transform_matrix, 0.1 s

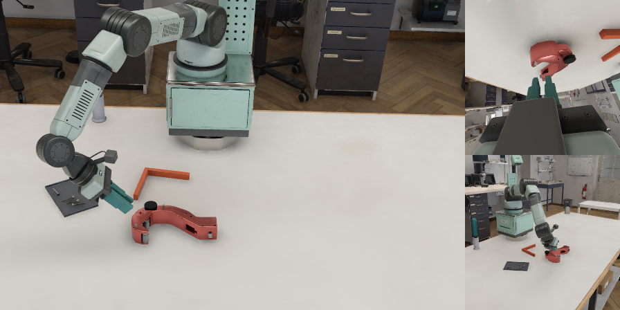R 503 -206 111, -6 68 -73, -100 -8 1, 13. Camera 1730 -39 1091, -83 6 -56, 4 100 5
matrix: 0.048 -0.997 -0.061 0.503 -0.731 -0.077 0.678 -0.206 -0.680 0.012 -0.733 0.111; gripper: 0.013

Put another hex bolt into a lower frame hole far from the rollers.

matrix: 0.113 -0.991 -0.076 0.484 -0.852 -0.136 0.506 -0.227 -0.512 0.007 -0.859 0.116
